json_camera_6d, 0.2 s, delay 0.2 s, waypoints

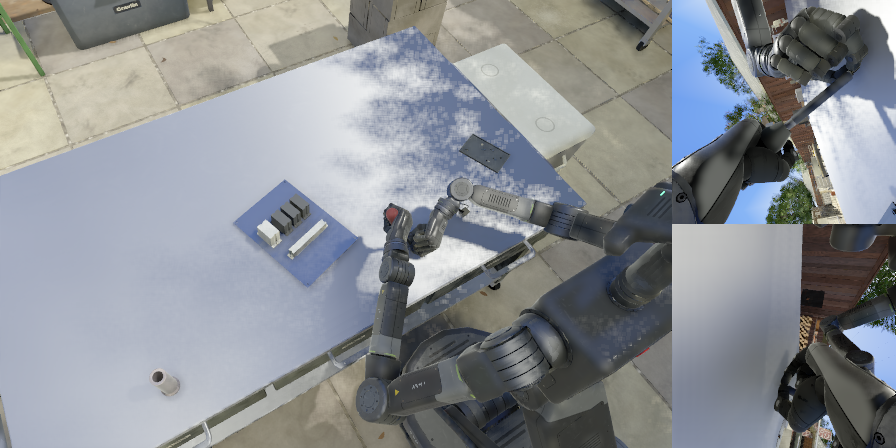R 216 65 1406, -84 35 42, 11 86 -49, 0, tips 18 39 106, 19 51 107, 7 45 63, -10 43 56, -22 41 51. L 132 -37 1323, -54 -54 64, -79 60 -16, 0, tips 35 -62 103, 20 -35 71, 6 -34 71, -9 -30 67, -21 -29 65. Base. Camera 1244, 4 -50 -87
{"right": {"position": [0.216, 0.065, 1.406], "rotation": [0.535, 0.366, 0.761, 0.110, 0.863, -0.493], "gripper": 0.000, "thumb": [0.018, 0.039, 0.106], "index": [0.019, 0.051, 0.107], "middle": [0.007, 0.045, 0.063], "ring": [-0.010, 0.043, 0.056], "little": [-0.022, 0.041, 0.051]}, "left": {"position": [0.132, -0.037, 1.323], "rotation": [0.299, 0.592, 0.749, -0.785, 0.598, -0.159], "gripper": 0.000, "thumb": [0.035, -0.062, 0.103], "index": [0.020, -0.035, 0.071], "middle": [0.006, -0.034, 0.071], "ring": [-0.009, -0.030, 0.067], "little": [-0.021, -0.029, 0.065]}, "base": [0.000, 0.000, 0.000]}

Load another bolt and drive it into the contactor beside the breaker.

{"right": {"position": [0.215, 0.065, 1.406], "rotation": [0.538, 0.378, 0.754, 0.100, 0.859, -0.502], "gripper": 0.000, "thumb": [0.018, 0.042, 0.104], "index": [0.021, 0.047, 0.105], "middle": [0.007, 0.045, 0.063], "ring": [-0.010, 0.043, 0.055], "little": [-0.022, 0.041, 0.051]}, "left": {"position": [0.131, -0.037, 1.319], "rotation": [0.298, 0.588, 0.752, -0.782, 0.602, -0.161], "gripper": 0.000, "thumb": [0.035, -0.064, 0.102], "index": [0.021, -0.043, 0.057], "middle": [0.005, -0.045, 0.057], "ring": [-0.010, -0.041, 0.052], "little": [-0.022, -0.041, 0.048]}, "base": [0.000, 0.000, 0.000]}
